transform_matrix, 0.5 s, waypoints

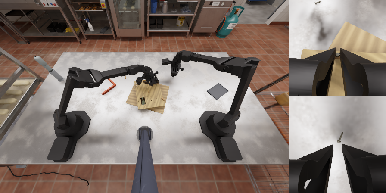R 469 -237 795, 1 1 -100, -96 29 -1, 13. L 380 -100 820, 8 -63 -77, -99 -15 3, 6. Head 0 60. Camera -93 0 1412, 50 0 -87, 0 -100 0
right matrix: -0.291 -0.957 0.008 0.469 -0.957 0.291 0.007 -0.237 -0.009 -0.006 -1.000 0.795; gripper: 0.013
left matrix: 0.137 -0.988 0.075 0.380 -0.761 -0.154 -0.630 -0.100 0.634 0.029 -0.773 0.820; gripper: 0.006
head: 0.001 1.046

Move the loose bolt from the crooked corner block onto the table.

right matrix: -0.291 -0.957 0.010 0.470 -0.957 0.291 0.008 -0.237 -0.010 -0.007 -1.000 0.796
left matrix: 0.140 -0.987 0.074 0.380 -0.758 -0.154 -0.634 -0.099 0.637 0.033 -0.770 0.818; gripper: 0.000
